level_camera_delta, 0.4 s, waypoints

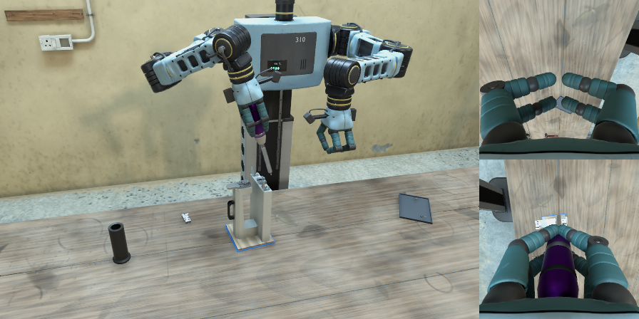R 46 356 857, 29 96 5, 21 -1 -98, 0, tips 20 -6 129, 19 5 131, -19 9 129, -19 -10 130. L 254 442 884, 3 100 0, -23 0 97, 6, tips 19 11 109, 19 -11 109, -19 -11 109, -19 11 109. Base. Camera 709, 0 46 89, 100 0 0

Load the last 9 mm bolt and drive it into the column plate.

R484505503495500528500t499508497i500485492m500488495r500513494 L500500500500500500501t500501500i500501500m500500500r500500500 B500500500
